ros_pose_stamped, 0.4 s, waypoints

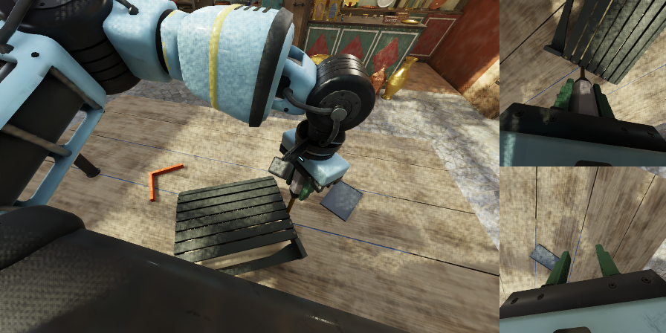R 432 -441 257, -1 0 -100, -89 -46 1, 46. L 408 -29 237, 0 1 -100, 73 68 1, 34. Base. Head 15 50. Camera 189 20 544, 62 17 -77, 26 -97 0
right_pose: {position: {x: 0.4321, y: -0.4406, z: 0.2570}, orientation: {x: 0.856, y: -0.517, z: -0.004, w: 0.003}}
right_gripper: {position: 0.0462}
left_pose: {position: {x: 0.4079, y: -0.0294, z: 0.2370}, orientation: {x: 0.400, y: 0.916, z: 0.003, w: 0.001}}
left_gripper: {position: 0.0337}
base: {forward: 0.0000, left: 0.0000, turn_left: 0.000}
head: {pan: 0.261, tilt: 0.874}

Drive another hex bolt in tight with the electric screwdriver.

right_pose: {position: {x: 0.4321, y: -0.4407, z: 0.2570}, orientation: {x: 0.856, y: -0.517, z: -0.004, w: 0.003}}
left_pose: {position: {x: 0.4065, y: -0.0281, z: 0.2362}, orientation: {x: 0.517, y: 0.856, z: 0.001, w: 0.002}}
left_gripper: {position: 0.0005}
head: {pan: 0.259, tilt: 0.874}
